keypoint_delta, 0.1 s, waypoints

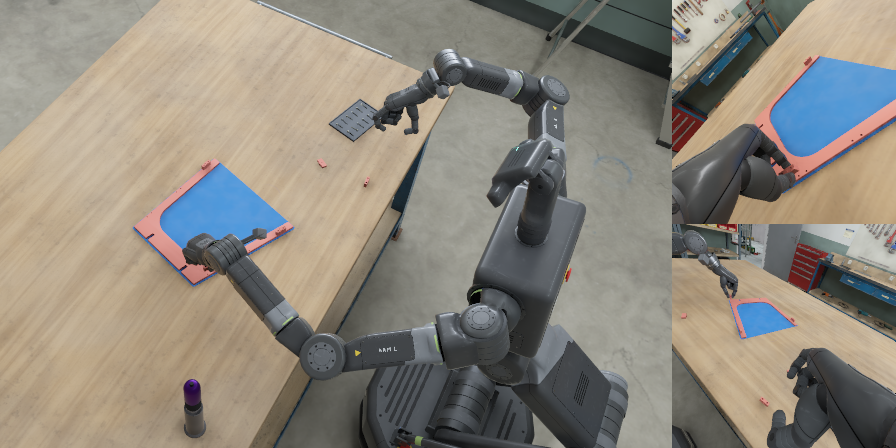R 326 1438 1355, -3 94 -35, -100 0 9, 29, tips 16 16 107, 16 78 108, 6 44 74, -10 40 66, -21 39 60. L -121 1576 1005, 1 100 2, 62 1 -79, 0, tips 15 -37 124, 16 -55 125, 7 -45 63, -10 -43 56, -22 -42 51. Base. Camera 1631, 10 80 59, 99 -12 0

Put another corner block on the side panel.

R500500500504500499495500500t499500501i500500500m500500500r500500500l500500500 L494504501499500495498501495t501488496i502512496m500500501r500500500l501500501 B500501500
